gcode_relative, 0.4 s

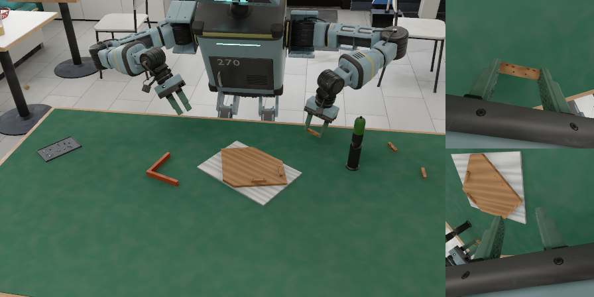R 448 -160 939, 23 52 -82, -32 -75 -57, 43. L 374 313 838, -2 -18 -98, -43 -89 17, 51. Base. Camera 1770 258 1752, -79 -17 -59, -18 98 -4

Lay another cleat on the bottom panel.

T1 G91 G1 X5.9 Y47.4 Z-4.4 A0.7 B-7.6 C0.8 S36.9
T2 G91 G1 X20.5 Y-52.9 Z16.8 A-5.9 B4.5 C14.0 S39.7
